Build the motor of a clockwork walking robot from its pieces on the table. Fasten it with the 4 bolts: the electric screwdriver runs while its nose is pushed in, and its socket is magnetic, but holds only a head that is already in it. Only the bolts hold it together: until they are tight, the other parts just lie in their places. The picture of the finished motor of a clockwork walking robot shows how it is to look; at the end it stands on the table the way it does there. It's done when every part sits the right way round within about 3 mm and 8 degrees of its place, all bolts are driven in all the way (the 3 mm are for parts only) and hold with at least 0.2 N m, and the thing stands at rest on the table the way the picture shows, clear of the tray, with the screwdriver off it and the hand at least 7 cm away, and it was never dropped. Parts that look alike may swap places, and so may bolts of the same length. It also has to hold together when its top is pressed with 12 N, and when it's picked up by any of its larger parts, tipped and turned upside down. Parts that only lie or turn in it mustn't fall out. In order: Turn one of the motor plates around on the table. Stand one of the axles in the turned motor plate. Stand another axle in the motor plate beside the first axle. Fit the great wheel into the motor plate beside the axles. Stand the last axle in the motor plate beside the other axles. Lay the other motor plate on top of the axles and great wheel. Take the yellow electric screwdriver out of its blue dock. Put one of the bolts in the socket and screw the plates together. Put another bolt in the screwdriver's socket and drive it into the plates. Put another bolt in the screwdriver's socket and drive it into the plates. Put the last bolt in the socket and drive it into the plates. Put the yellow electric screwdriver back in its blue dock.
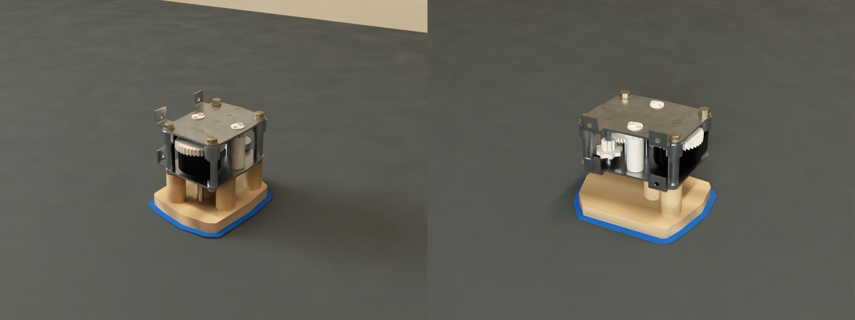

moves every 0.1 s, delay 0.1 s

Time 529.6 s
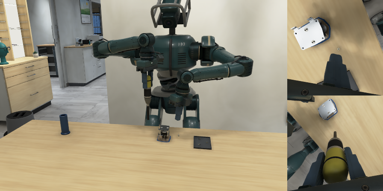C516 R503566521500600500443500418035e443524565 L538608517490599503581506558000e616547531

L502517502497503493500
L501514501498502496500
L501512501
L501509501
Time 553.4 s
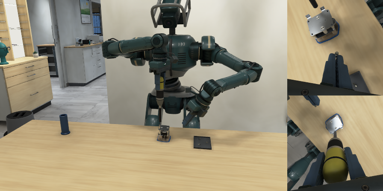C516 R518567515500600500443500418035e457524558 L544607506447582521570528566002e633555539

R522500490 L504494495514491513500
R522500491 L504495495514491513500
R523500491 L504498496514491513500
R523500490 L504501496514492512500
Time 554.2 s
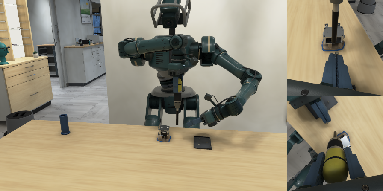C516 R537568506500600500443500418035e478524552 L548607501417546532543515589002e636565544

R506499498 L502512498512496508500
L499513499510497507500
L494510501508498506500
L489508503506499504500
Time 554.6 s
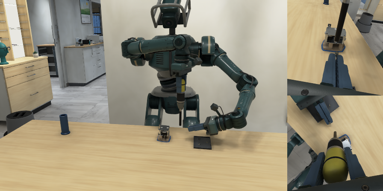C516 R540568505500600500443500418035e482523552 L549612501411530534537504593002e632572546

R500499500 L485504505
L481501507501500501500
L484500506
L488501504
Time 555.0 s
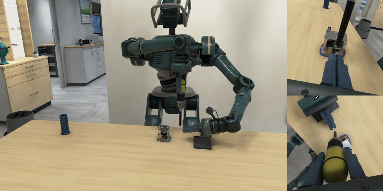C516 R540568505500600500443500418035e482523552 L542614503410526535537501593002e628575546

L494501502
L498500501
hold
hold
hold
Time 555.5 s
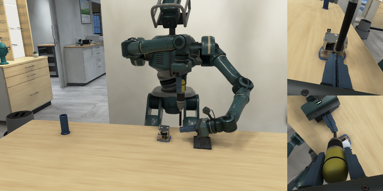C516 R540568505500600500443500418035e482524552 L540614504410526535537501593002e627576546

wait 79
R500500500
R500503500
R500504501
R500504501
R500502500
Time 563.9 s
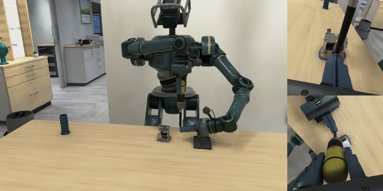C516 R540570505500600500443500418035e482524552 L540614504410526535537501593002e627576546

R500502499
R500501500500504501500
R500501500500511501500
R500500500500517500500
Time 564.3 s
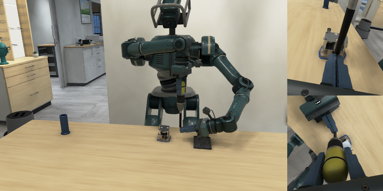C516 R540570505500600500441500419035e482525552 L540614504410526535536501593002e627576546

R499500500500520500500 L500498500
R499500501500520500500
R499500501500519500500
R500500501500519500500
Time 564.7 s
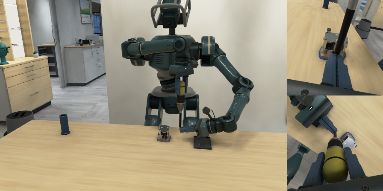C516 R540571505500600499420500441035e482524552 L540614504410526535537501593001e627576546

R500500501500519500500
R500500500500519500500
R500499500501519500500
R501500500501520501500
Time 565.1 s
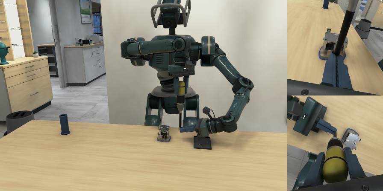C516 R540571505501600499406500465035e482524552 L540614504410526535537501593002e627576546

R501500501500520501500
R501500501500519500500
R500500501500519499500
R500500500501519499500
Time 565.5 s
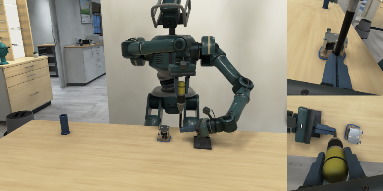C516 R540571505500600499400499491035e482524552 L540614504410526535537501593001e627576546

R500499500501519500500
R500499500500516500500
R500500501500508500500
hold
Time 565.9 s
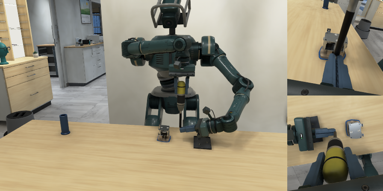C516 R540571505499600499402500519035e482524552 L540614504410526535537501593001e627576546

hold
hold
hold
hold
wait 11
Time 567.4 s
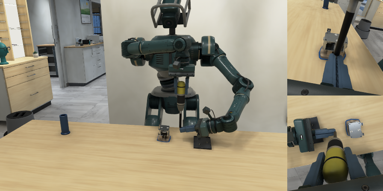C516 R540571505499600499402500519035e482524552 L540614504410526535537501593001e627576546

hold
hold
R500499500
hold
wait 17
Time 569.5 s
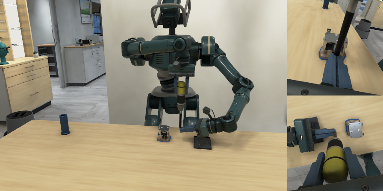C516 R540571505499600499402500519035e482524552 L540614504410526535537501593001e627576546

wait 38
L500500500500500500514
L500500500500500500506
hold
R500498501
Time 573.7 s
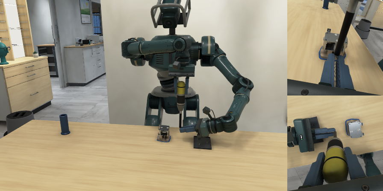C516 R540571505499600499402500519035e482524552 L540614504410526535537501593005e627576546

R500497500
R500494500
R499492501
R495492505 L500500501
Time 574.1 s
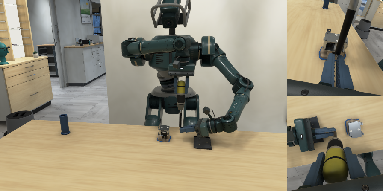C516 R540569505500600499402500519035e482523552 L540614504410526535537501593005e627576546

R489494509
R483496515 L497499501500500499500
R478498519 L494496502499500498497
R477499520 L487492505498500495500
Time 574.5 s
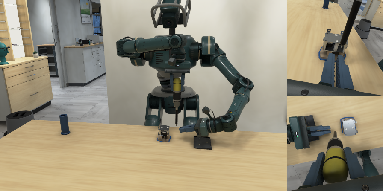C516 R534568511500600499402500519035e472522553 L539613504410527535537501593002e627575545

R479500518 L481489507498500493500
R486503512 L478488508497500493500
R494505505 L478489507497500493500
R499504501 L481492506497500494500
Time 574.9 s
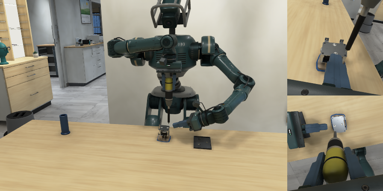C516 R528569516500600499402500519035e464523555 L530609507414538534537501593000e627571543

R500502500 L483497506498500496500
L486502506
L488506505
R500499500 L490507505
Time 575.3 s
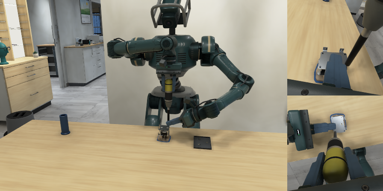C516 R528570516500600499402500519035e464524555 L524608509415541533537502593000e625571542

L490507504
L493506502
L497505501
L499503501
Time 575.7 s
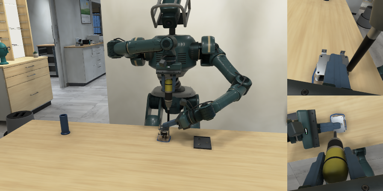C516 R527570516500600499402500519035e464524555 L521611511415541533537502593000e622572542

hold
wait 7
L500501500500500499500
hold
hold
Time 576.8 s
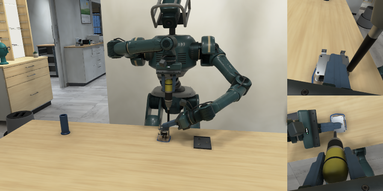C516 R528570516500600499402500519035e464524555 L521612511415541533537502593000e622573542

hold
hold
hold
hold
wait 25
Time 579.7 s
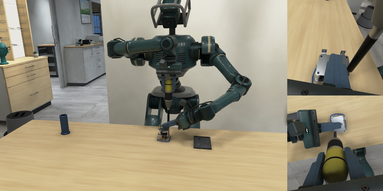C516 R528570516500600499402500519035e464524555 L520612511415542533537501593000e622573542

hold
hold
hold
hold
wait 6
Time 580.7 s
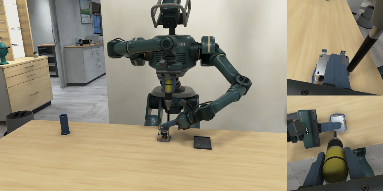C516 R528570516500600499402500519035e464524555 L520612511415542533537501593000e622573542

hold
hold
hold
hold
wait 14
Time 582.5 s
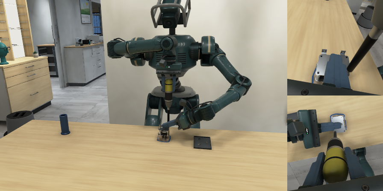C516 R528570516500600499402500519035e464524555 L520612511415542533537501593000e622573542

hold
hold
hold
hold
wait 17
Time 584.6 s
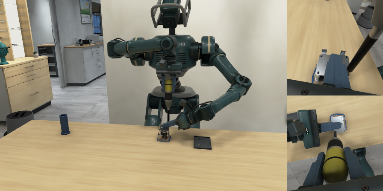C516 R528570516500600499402500519035e464524555 L520612511415542533537501593000e622573542

hold
hold
hold
hold
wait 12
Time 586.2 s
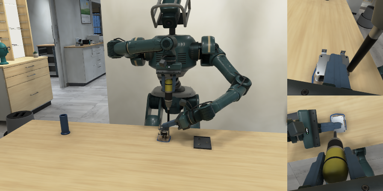C516 R528570516500600499402500519035e464524555 L520612511415542533537501593000e622573542

R500500500
R500502500
R501503500
R501503500
R500503500
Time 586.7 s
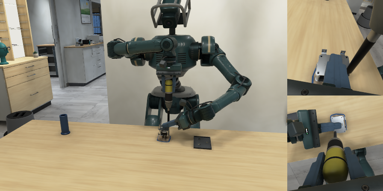C516 R528572516500600499402500519035e464524555 L520612511415542533537501593000e622573542

R500502499
hold
R501500500
R500500501
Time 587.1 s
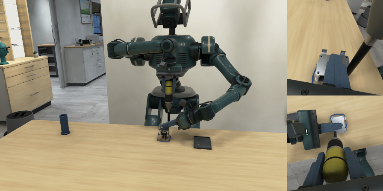C516 R528572516500600499402500519035e464525555 L520612511415542533537501593000e622573542

hold
R499501501
R499501501
hold
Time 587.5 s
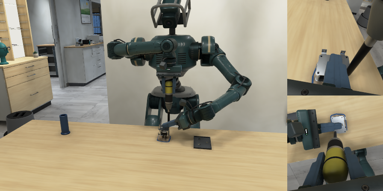C516 R528573516500600499402500519035e463525555 L520612511415542533537502593000e622573542

R499501500
hold
R500500500
hold
R501500500
R501500500
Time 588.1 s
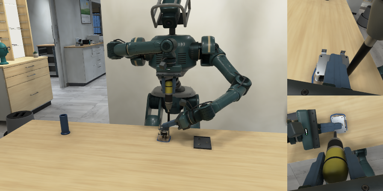C516 R528573516500600499402500519035e463525555 L520612511415542533537501593000e622573542

hold
hold
R499500500
hold
hold
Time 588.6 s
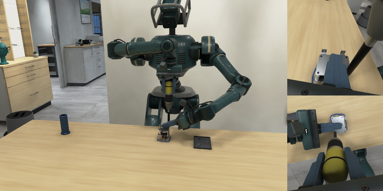C516 R528573516500600499402500519035e464525555 L520612511415542533537501593000e622573542

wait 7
R500503500
R500505500
R500506500
R500506500
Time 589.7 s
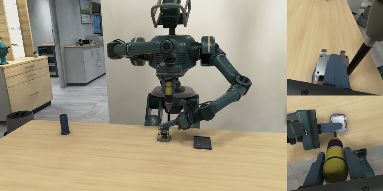C516 R528573516500600499402500519035e464525555 L521612511415542533537501593000e622573542

R500506500
R500506500
hold
R500507500
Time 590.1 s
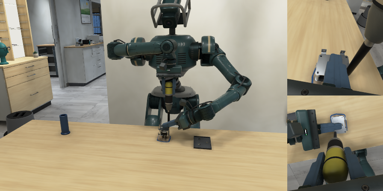C516 R528574516500600499402500519035e464525555 L521612511415542533537502593000e622573542

hold
hold
hold
R499507499
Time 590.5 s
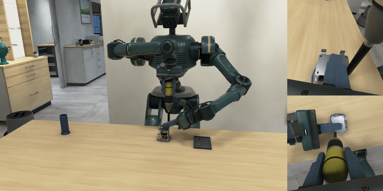C516 R528574516500600499402500519035e464525555 L521612511415542533537502593000e622573542

hold
R500507500
R500507500
hold
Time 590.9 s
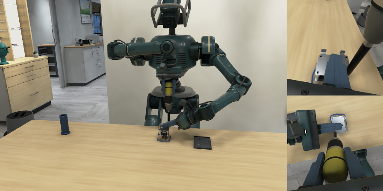C516 R528574516500600499402500519035e464526555 L521612511415542533537502593000e622573542

hold
hold
R500508500
hold
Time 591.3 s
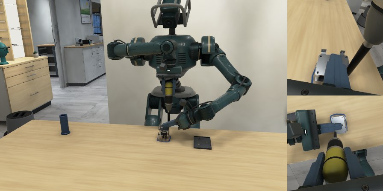C516 R528574516500600499402500519035e464526555 L521612511415542533537501593000e622573542

hold
hold
hold
hold
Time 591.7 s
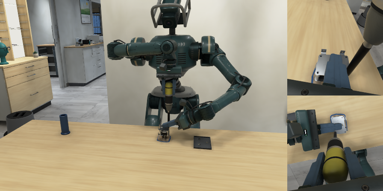C516 R528574516500600499402500519035e464526555 L521612511415542533537502593000e622573542

hold
hold
hold
hold
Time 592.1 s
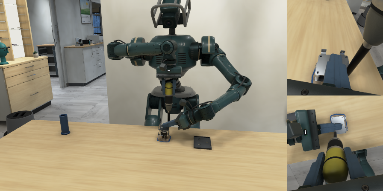C516 R528575516500600499402500519035e464526555 L521612511415542533537502593000e622573542

hold
hold
R499507500
hold
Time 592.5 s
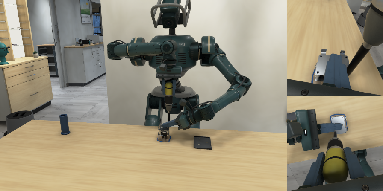C516 R528575516500600499402500519035e463526555 L521612511415542533537502593000e622573542

hold
hold
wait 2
Re500509499
hold
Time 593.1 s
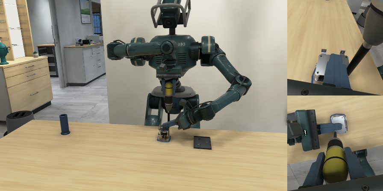C516 R528575516500600499402500519035e463527555 L521612511415542533537502593000e622573542

hold
hold
R500507499
hold
hold
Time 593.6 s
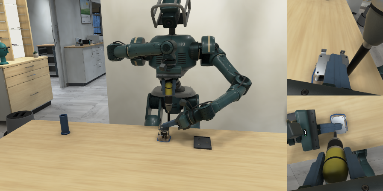C516 R528575516500600499402500519035e464527555 L521612511415542533537502593000e622572542

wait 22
R500505500
R500502500
R500498500
R499493500
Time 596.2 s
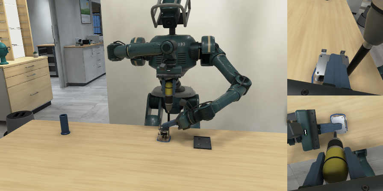C516 R528574516500600499402500519035e464527555 L521611511415542533537501593000e622572542

R499489500
R500482500 L502500499
R501479500 L506497499
R501482499 L512491496
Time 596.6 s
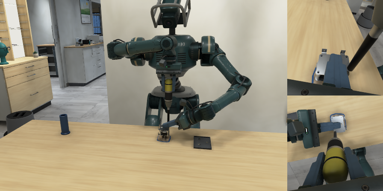C516 R528569516500600499402500519035e464525555 L521611511415542533537501593000e622572542

R500487500 L518485493
R500492501 L522484491502498497500
L522488493506496493500e515482497
L520494494510493488500
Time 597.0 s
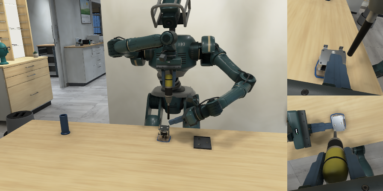C516 R528564516500600499402500519035e465522555 L530605507416545532534496594000e629567541

L518500495513490483500
L516504495514488481509
L516505496514486480500
L517505496514484480500
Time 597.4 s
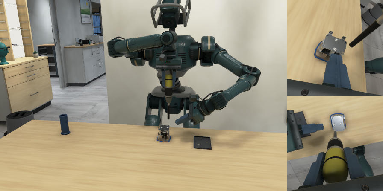C516 R528565516500600499402500519035e465522555 L537606505425560528513471595007e633558540

L517504496513483480500
L516504496512483480500
L516504496511482481500
L516504496510481481500
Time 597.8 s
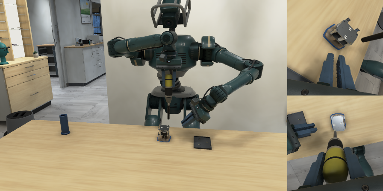C516 R528565516500600499402500519035e465522555 L543608503437574524483457589008e634552538

L517504496510480482500
R500499500 L516504496509479482500
L517504497507479482500
L516502497506478483500
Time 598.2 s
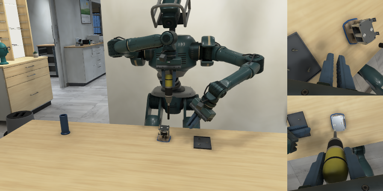C516 R528565516500600499402500519035e465522555 L552610501455588517442457569008e634543537

L517502496505477483500
L517503495504477483500e495482496
L517503495503476484500
L517502495502475485500
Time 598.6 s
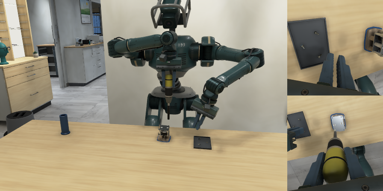C516 R528565516500600499402500519035e465523555 L559611500473596509414471542008e633536536

L517502496501475485500
L517503496500476485500
L516504496499477486500
L514505497498480489500
